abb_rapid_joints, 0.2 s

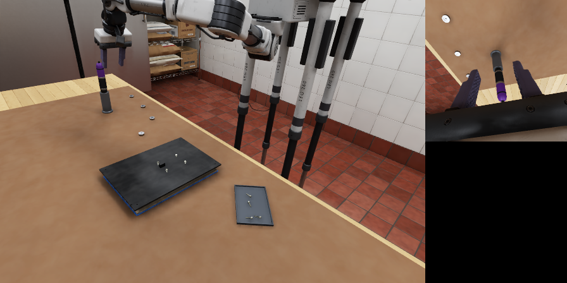R joints -24 109 88 93 65 73 21, 729 -291 264, 2 -33 -94, 100 1 2, 52. Torso joints 613. Base. Camera 1101 641 529, -59 -61 -52, -74 67 6
MoveAbsJ [-24.1,109.4,87.8,92.6,64.9,72.7,21.1], vmax, fine, tool0;
g_MoveTo 51.8;
Set_torso [612.8];
Set_base [0.0,0.0,0.0];

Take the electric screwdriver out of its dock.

MoveAbsJ [-11.6,110.6,90.9,84.2,66.8,78.9,17.2], vmax, fine, tool0;
Set_torso [614.3];
